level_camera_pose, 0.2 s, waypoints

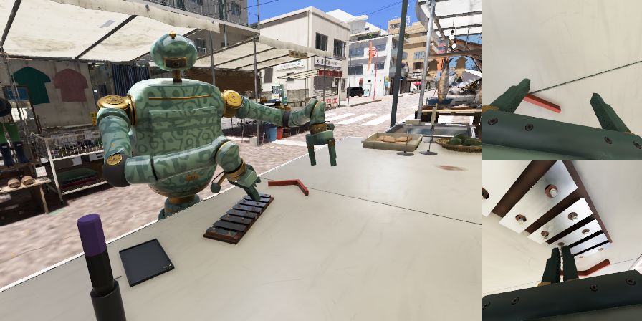R 31 328 767, 43 84 33, -62 1 78, 6. L 309 271 941, 12 98 -17, 39 -20 -90, 105. Base. Camera 374, -1 25 97, 100 5 0
R508582442543584533438501578006 L577568485512598483539480410105 B500500500

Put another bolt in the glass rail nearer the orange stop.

R507584441543584533438501578000
